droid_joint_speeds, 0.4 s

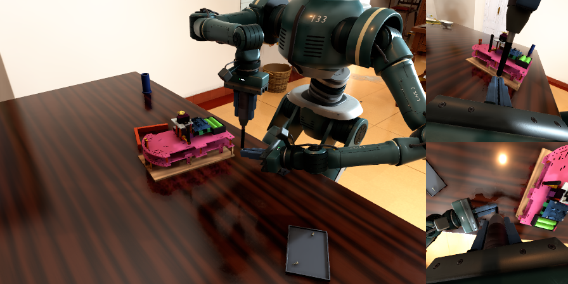R joints 92 0 -85 79 -89 95 60, 434 83 224, 0 1 -100, 34 -94 0, 31. L joints 15 50 -42 106 -55 31 -83, 432 95 97, 35 -91 -21, -93 -35 1, 2. Torso joints 375. Base. Camera 1024 696 634, -53 -68 -51, -79 62 0

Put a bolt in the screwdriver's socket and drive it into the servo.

[-0.02, 0.00, -0.02, 0.00, -0.02, -0.02, 0.00, 1.00, 0.01, 0.00, 0.00, 0.00, 0.01, 0.03, -0.01, 1.00, 0.000, 0.000, 0.000, 0.000]
